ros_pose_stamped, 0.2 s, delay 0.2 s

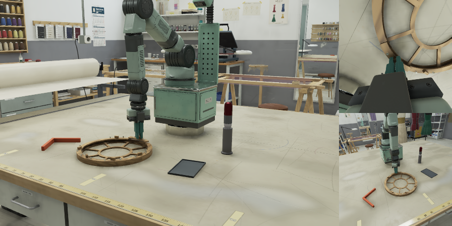R 305 -61 43, 0 0 -100, 79 -61 0, 7. Camera 1460 827 465, -83 -52 -22, -53 85 0
pose: {position: {x: 0.3052, y: -0.0613, z: 0.0434}, orientation: {x: -0.897, y: -0.441, z: 0.001, w: 0.001}}
gripper: {position: 0.0068}

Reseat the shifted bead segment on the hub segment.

pose: {position: {x: 0.3053, y: -0.0613, z: 0.0413}, orientation: {x: -0.897, y: -0.441, z: 0.001, w: 0.001}}
gripper: {position: 0.0000}
